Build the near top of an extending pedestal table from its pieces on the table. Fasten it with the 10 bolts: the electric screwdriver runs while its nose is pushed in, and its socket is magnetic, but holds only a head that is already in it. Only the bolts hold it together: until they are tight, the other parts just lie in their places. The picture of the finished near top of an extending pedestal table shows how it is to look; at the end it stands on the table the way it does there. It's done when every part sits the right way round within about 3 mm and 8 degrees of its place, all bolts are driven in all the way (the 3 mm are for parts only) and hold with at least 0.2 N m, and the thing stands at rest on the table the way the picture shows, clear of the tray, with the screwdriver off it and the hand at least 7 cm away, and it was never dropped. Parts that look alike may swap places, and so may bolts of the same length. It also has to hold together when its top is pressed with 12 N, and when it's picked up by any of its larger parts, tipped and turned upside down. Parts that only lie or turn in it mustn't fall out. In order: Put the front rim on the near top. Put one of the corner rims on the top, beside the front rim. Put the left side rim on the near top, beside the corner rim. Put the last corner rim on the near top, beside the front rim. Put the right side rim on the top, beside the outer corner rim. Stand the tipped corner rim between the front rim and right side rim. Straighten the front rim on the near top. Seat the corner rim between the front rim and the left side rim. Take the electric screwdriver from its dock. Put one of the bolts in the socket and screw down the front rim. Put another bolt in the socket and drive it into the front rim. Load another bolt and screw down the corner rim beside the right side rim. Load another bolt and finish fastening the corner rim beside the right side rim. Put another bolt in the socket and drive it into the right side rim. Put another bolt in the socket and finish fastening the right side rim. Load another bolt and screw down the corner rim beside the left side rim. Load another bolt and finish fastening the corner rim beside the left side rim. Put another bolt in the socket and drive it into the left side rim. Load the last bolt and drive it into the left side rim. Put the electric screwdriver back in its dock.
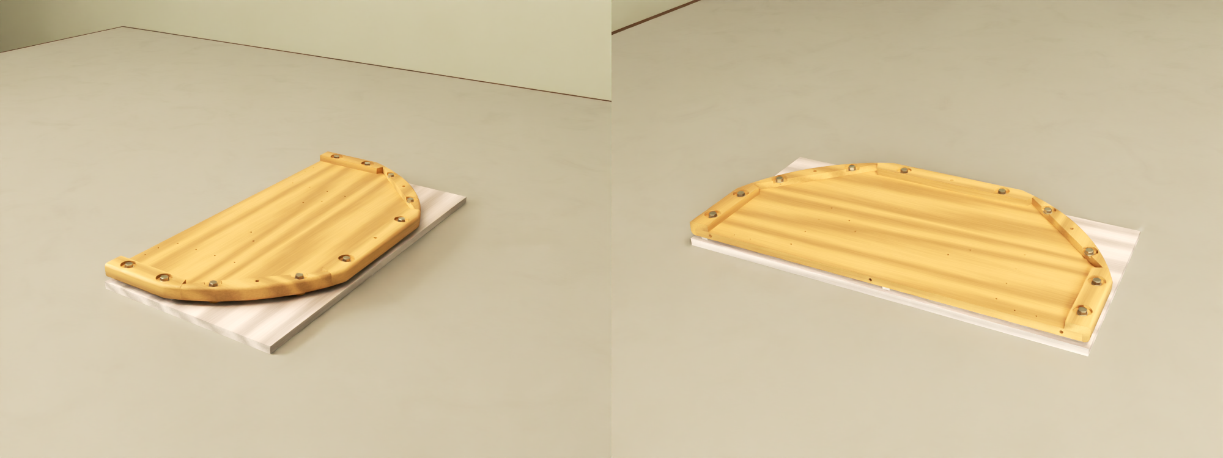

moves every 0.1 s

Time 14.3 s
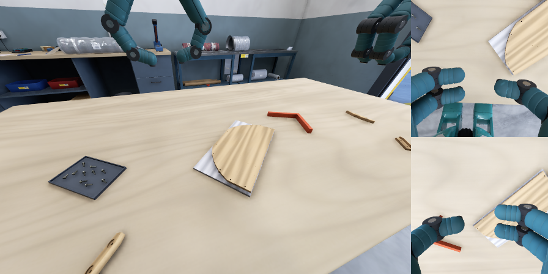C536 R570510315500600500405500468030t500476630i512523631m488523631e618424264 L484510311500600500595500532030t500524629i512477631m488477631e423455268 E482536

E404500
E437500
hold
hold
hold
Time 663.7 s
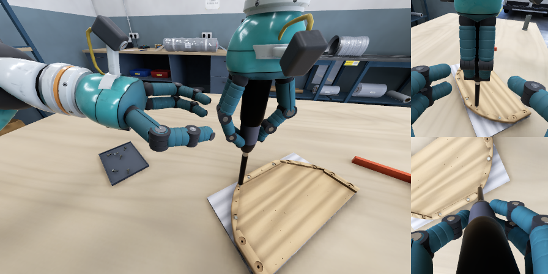C536 R514533292503600498400503496018t500483644i512519646m488518646e581472265 L495524291597525505505500400062t500540639i512461640m488461640e393538236 E512536

hold
hold
hold
hold
hold
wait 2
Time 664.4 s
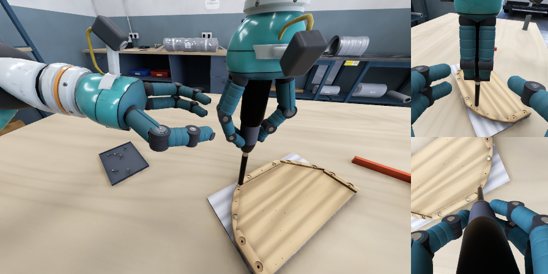C536 R514533292503600498400503496018t500483644i512519646m488518646e581472265 L495524291597525505505500400062t500540639i512461640m488461640e393538236 E512536

hold
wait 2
R499500499
R499502499
R499502499
R500502499
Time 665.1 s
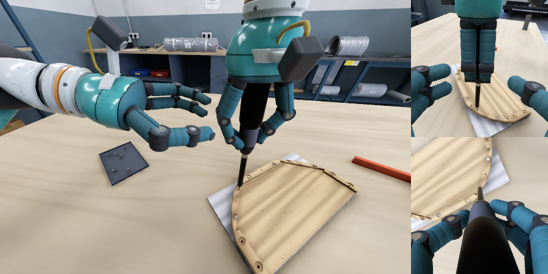C536 R513534292503600498400503496018t500483644i512519646m488518646e581472265 L495524291597525505505500400062t500540639i512461640m488461640e393538236 E512536

R500502499
R500502499
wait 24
Rm500478490
hold
hold
hold
hold
hold
R499500500
hold
